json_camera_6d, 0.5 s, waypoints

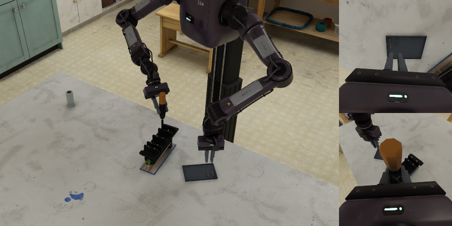R -32 -13 1831, 30 94 -17, -92 23 -33, 28. L 177 206 1784, -1 79 61, -100 2 -4, 12. Base. Camera 1332, 1 -79 -61
{"right": {"position": [-0.032, -0.013, 1.831], "rotation": [0.266, -0.257, -0.929, -0.916, 0.234, -0.327], "gripper": 0.028}, "left": {"position": [0.177, 0.206, 1.784], "rotation": [0.042, 0.607, -0.794, -0.999, 0.016, -0.041], "gripper": 0.012}, "base": [0.000, 0.000, 0.000]}

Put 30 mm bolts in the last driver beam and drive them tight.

{"right": {"position": [-0.022, -0.025, 1.815], "rotation": [0.271, -0.243, -0.932, -0.914, 0.239, -0.328], "gripper": 0.000}, "left": {"position": [0.177, 0.206, 1.784], "rotation": [0.035, 0.609, -0.793, -0.999, 0.011, -0.036], "gripper": 0.012}, "base": [0.000, 0.001, 0.000]}
